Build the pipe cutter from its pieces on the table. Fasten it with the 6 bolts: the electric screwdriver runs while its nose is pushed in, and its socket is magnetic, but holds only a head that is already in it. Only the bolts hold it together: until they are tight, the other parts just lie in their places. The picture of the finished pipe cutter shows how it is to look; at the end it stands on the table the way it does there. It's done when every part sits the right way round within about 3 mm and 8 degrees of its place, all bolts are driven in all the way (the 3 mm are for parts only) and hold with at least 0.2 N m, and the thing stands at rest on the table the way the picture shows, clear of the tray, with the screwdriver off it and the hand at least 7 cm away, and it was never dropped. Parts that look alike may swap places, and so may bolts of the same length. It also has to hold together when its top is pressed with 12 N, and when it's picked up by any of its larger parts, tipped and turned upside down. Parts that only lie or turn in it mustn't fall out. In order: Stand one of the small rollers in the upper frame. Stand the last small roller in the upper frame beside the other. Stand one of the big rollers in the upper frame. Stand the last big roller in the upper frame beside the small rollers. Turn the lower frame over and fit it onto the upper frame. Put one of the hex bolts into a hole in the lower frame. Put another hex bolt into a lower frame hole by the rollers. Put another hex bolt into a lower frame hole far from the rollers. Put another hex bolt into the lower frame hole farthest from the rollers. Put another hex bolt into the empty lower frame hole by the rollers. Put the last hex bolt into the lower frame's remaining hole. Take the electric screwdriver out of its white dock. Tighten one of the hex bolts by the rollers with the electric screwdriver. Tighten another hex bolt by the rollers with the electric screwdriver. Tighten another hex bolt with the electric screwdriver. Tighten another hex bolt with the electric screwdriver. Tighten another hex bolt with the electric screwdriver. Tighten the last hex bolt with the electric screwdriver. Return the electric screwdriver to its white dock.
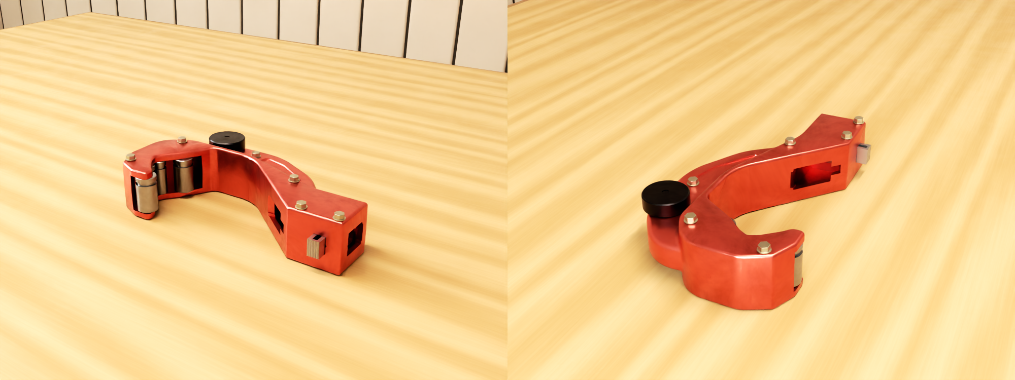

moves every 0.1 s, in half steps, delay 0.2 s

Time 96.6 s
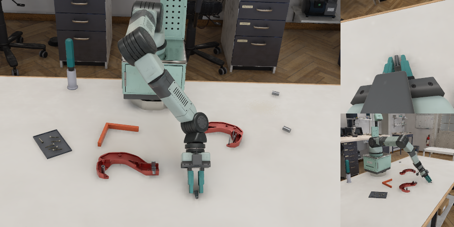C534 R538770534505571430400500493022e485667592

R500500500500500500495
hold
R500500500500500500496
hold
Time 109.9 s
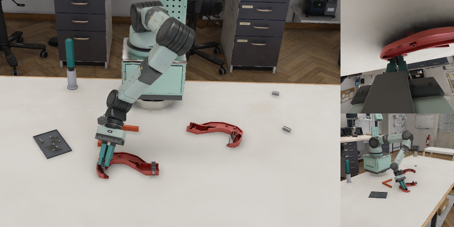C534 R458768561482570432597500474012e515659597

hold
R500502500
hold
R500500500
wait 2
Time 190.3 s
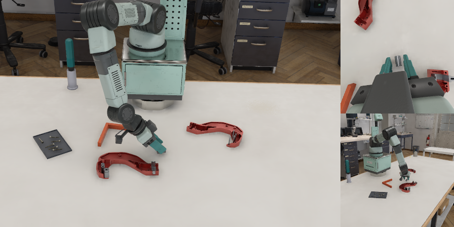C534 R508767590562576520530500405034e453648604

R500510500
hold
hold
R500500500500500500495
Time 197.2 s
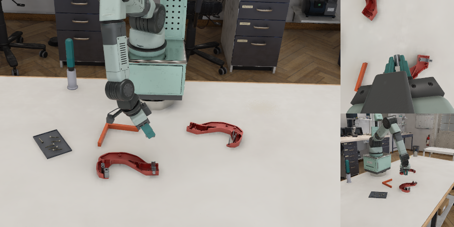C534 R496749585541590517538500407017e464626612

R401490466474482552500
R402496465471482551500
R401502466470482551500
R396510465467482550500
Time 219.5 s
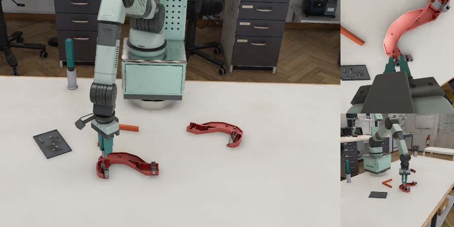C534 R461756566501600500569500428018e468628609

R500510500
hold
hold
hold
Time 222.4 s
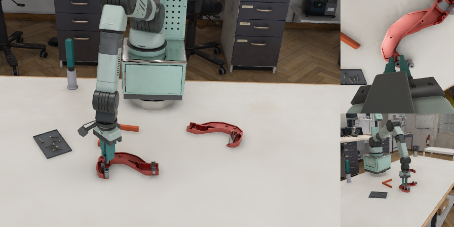C534 R462762566500600501570500429018e469632606

R499510498
R500508500
R500506500
R500506500
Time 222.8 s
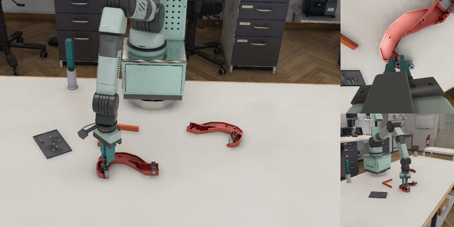C534 R462764565500600500570500429018e469634605

R500506500
R501506502
R501504502
R500504500
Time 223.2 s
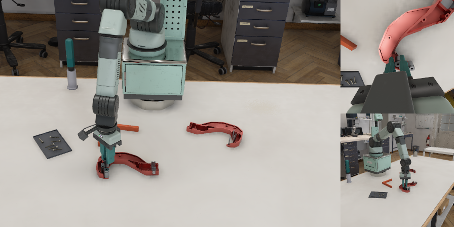C534 R462765565500600500570500429018e468635604

R500504500
R502502499
R502502499
R501502497
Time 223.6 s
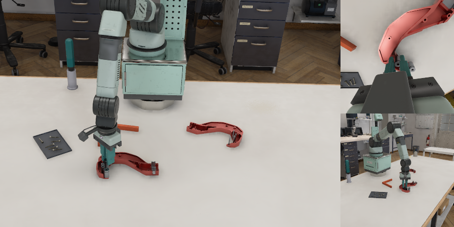C534 R462766565500600500570500429018e468636604

hold
R500500500
hold
hold
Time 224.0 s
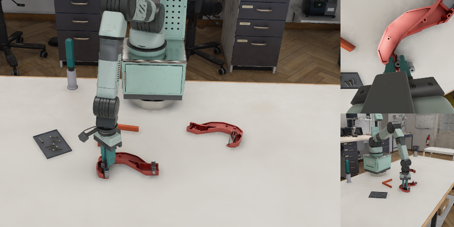C534 R462767565500600500570500429018e469636604

hold
R500500500
R500502500
hold
R500500500
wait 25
R500500500500500500514
R500500500500500500505
hold
hold
hold
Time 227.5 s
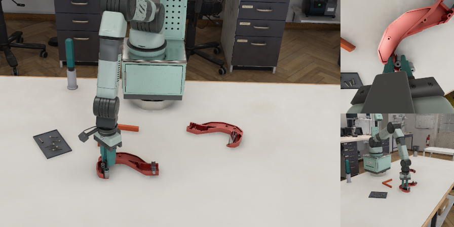C534 R462767565500600500570500429023e468636604

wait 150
R500498500
R500488500
R500476500
R500464500
R503454501500500500505
R512446509500504500500
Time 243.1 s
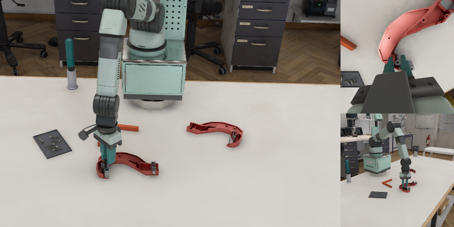C534 R462765565500600500570500429023e469634605

R523446517498510501506
R542462534497520503500
R560478549498528505505
R570490558498532505500
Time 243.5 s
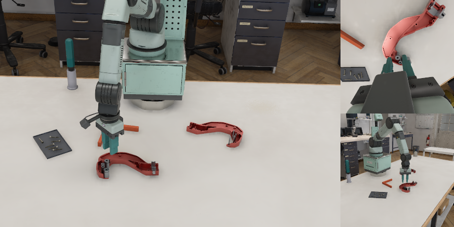C534 R465753567500600499568500427029e471625610

R573498561498536505504
R577504566496536506500
R577504568496536508505
R577500566498534507500
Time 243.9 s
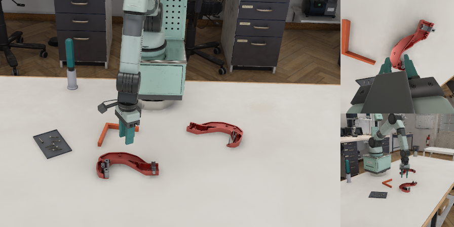C534 R479750578496600498549500413038e487618614

R577498566500534506505
R571500562500536506500
R573504561498536507504
R575506562498536507500
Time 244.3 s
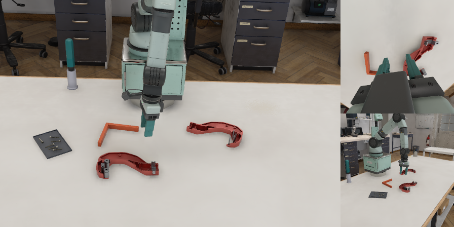C534 R496750593490599498524500403048e508615619

R575504562501534508505e601508555
R575498562503534508500
R577494561502534506505
R574498563502534506500
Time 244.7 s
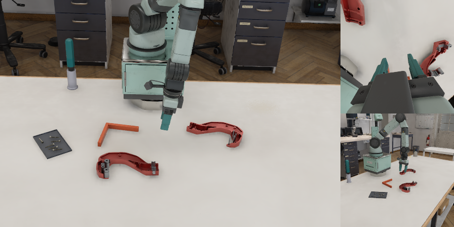C534 R512751606484599500497500400057e529615629

R572506563502534506503e572516570
R566516559502530506500
R559524551502526506500
R539532533501518504500
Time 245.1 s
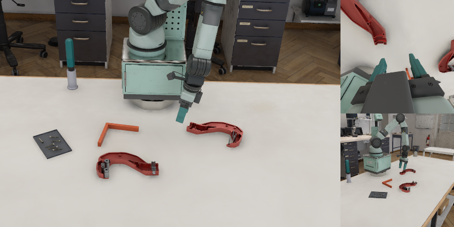C534 R528751620480598506471500404065e546617644

R521538518503512501500
R510532509
R504522505500502500505
R499512503
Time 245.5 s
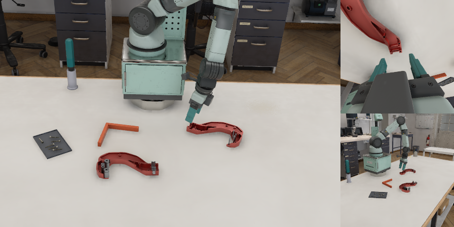C534 R537757627478597510458500409065e555624649

hold
R500500500499500498497
hold
hold
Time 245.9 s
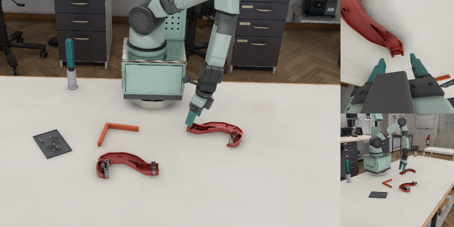C534 R538761628478597511456500410070e556627648

hold
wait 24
R499506498500498500500
R497510499
R498512501
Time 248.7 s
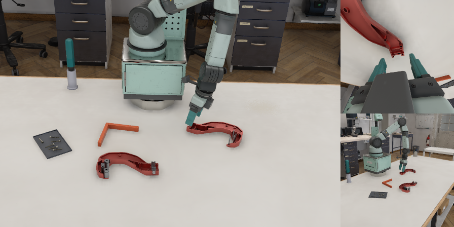C534 R538761628479597510456500410067e556626647

R498510501
R497510499
R499510498
R500510500500498500500
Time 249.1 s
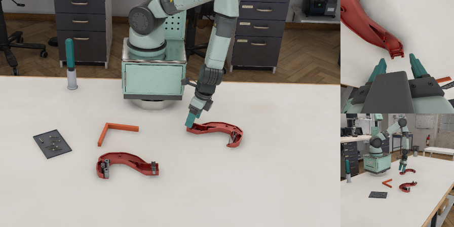C534 R537763628478597510457500410067e556628645

R500512500
R500512500
R500510500
R500510500
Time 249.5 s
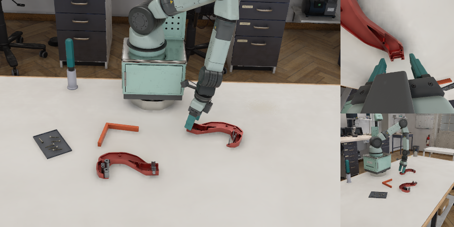C534 R537766628478597510458500409067e557630644

R500512500
R500512500
R500510500
R500512500
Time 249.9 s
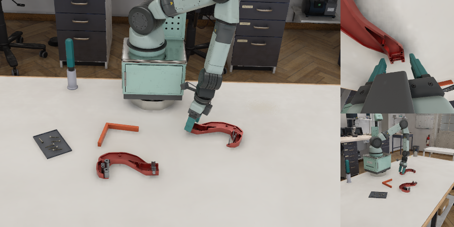C534 R537768628478597510458500409067e557632642

R500512500
R502512499
R502508499
hold
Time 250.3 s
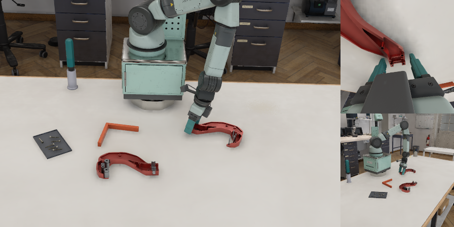C534 R537771628478597510458500409067e558634640

hold
R500500500500500500496
hold
hold
R500500500500500500505
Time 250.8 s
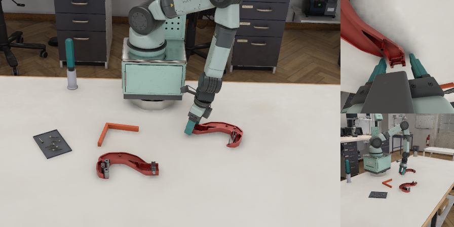C534 R537772628478597510458500409067e558635640

R500500500500500500505
R500500500500500500505
R500500500500500500505
R500500500500500500505
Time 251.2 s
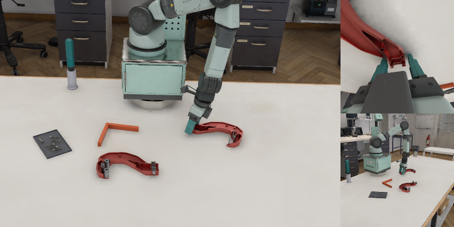C534 R537772628478597510458500409056e558635640

R500500500500500500505
R500500500500500500505
R500500500500500500505
R500500500500500500505
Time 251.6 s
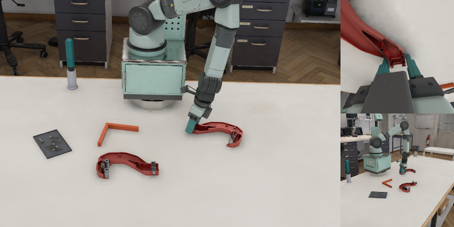C534 R537772628478597510458500409046e558635640

R500502500500500500505
hold
R500500500
hold
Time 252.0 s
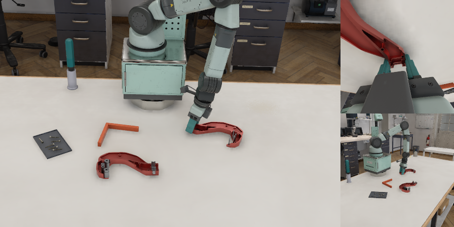C534 R537772628478597510458500409042e558635640

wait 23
R500496500499500498500
R502488499497500491500
R504476499491500482500
R508464497489500476500
R513450495487500471500
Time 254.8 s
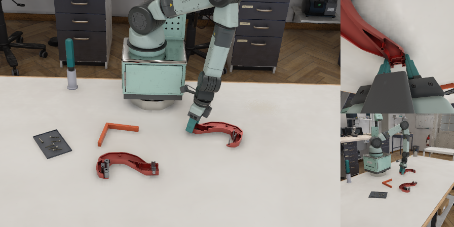C534 R537771628481598509458500409042e555633638

R518440491486500467500
R523434487485500465500
R531434485486500467500
R536432483486500467500
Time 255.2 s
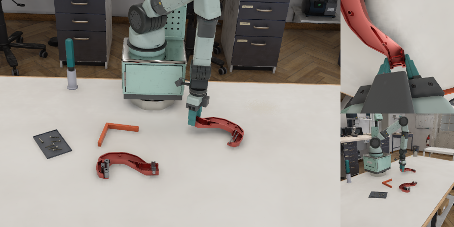C534 R540761627501600499458500409042e533621626

R539434479487500469500
R541438479487500471500
R546442479490500472500
R546450481491502476500
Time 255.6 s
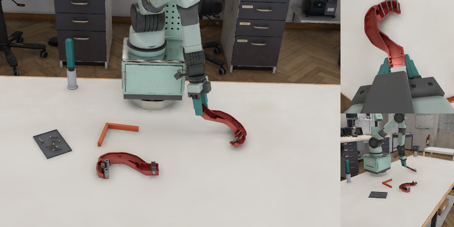C534 R547747623524597488458499409042e511612623

R546454481490500478500
R536464483491500482500
R527474486495500487500
R518484491497500492505
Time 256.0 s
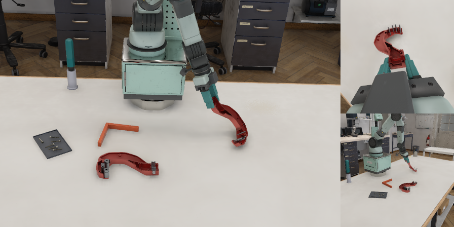C534 R557736619539590481458500409042e502608625

R508492497498500494505
hold
R500498500
R500498500501500497500
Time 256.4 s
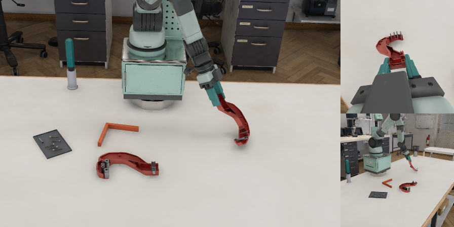C534 R561732617545587479458500409042e499607625

hold
hold
hold
hold
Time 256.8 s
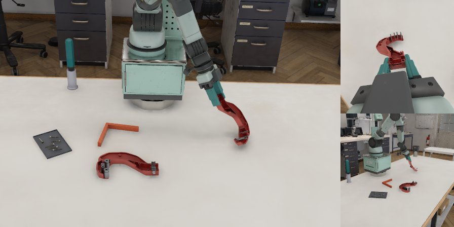C534 R560732617545587479458500409042e499608625

hold
hold
hold
hold
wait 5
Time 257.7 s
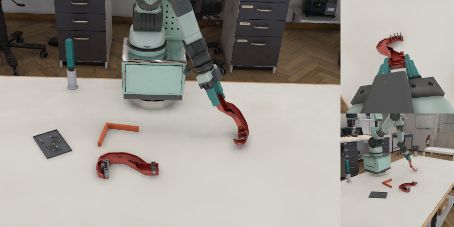C534 R560732617545587479458500409042e499608625

hold
hold
hold
hold
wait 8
